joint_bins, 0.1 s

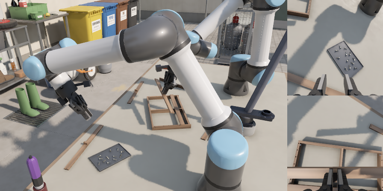R joints 43 6 121 147 99 7, 384 12 918, 35 11 -93, 54 -83 11, 7. L joints -6 34 71 69 92 24, 622 350 921, -60 -3 -80, -39 88 26, 30. Camera 72 1046 1454, 34 -82 -47, -93 -38 -2

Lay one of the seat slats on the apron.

123 127 128 115 121 129 0 128 121 139 145 129 121 91
